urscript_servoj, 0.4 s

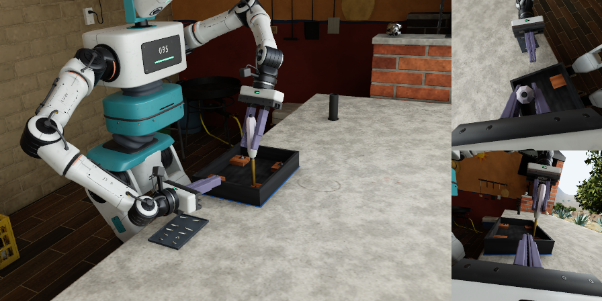R joints 45 65 -86 83 3 60 -132, 433 -190 82, 21 97 -8, 98 -21 0, 2. L joints 113 5 -126 75 -33 50 121, 491 -79 163, -8 -42 -90, -98 21 -1, 28. Torso joints 334. Base. Camera 1050 -1151 637, -48 80 -38, 87 49 -5
servoj([0.7893, 1.1340, -1.5016, 1.4461, 0.0557, 1.0441, -2.3103]) # right
rq_move(251) # right
servoj([1.9646, 0.0836, -2.1988, 1.3086, -0.5781, 0.8785, 2.1147]) # left
rq_move(199) # left
set_torso([0.334])
set_base([0.000, 0.000, 0.0000])

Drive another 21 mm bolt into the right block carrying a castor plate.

servoj([0.7901, 1.1351, -1.5019, 1.4471, 0.0549, 1.0438, -2.3088]) # right
rq_move(254) # right
servoj([1.9726, 0.0865, -2.1916, 1.3078, -0.5745, 0.8874, 2.1133]) # left
rq_move(255) # left
set_base([0.000, 0.000, -0.0002])
